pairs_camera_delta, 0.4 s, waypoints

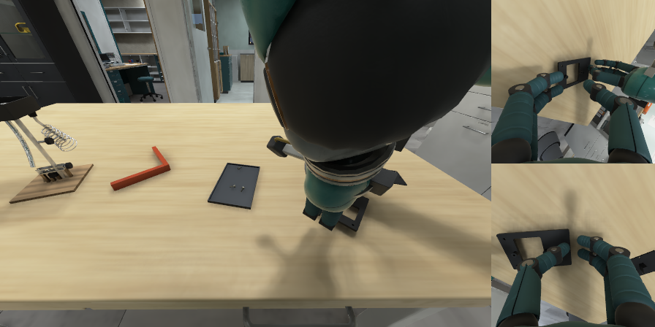R 236 43 366, 0 82 57, 67 -42 60, 11, tips 0 -14 145, 12 14 146, -12 14 147. L 144 48 263, 42 38 82, 54 -84 11, 30, tips 0 24 146, 12 -23 146, -12 -23 147. Base. Head 0 35. Camera 277, 0 -82 -57

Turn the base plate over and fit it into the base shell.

R: position x=+5 y=+6 z=+11 grip=+1 thumb thumb_x=+0 thumb_y=-1 thumb_z=+1 index index_x=+0 index_y=+1 index_z=+0 middle middle_x=+0 middle_y=+0 middle_z=+0 | L: position x=+0 y=+0 z=+0 grip=+1 thumb thumb_x=+0 thumb_y=+0 thumb_z=+0 index index_x=+0 index_y=-1 index_z=+0 middle middle_x=+0 middle_y=-1 middle_z=+0 | base forward=+0 left=+0 turn_left=+0.0
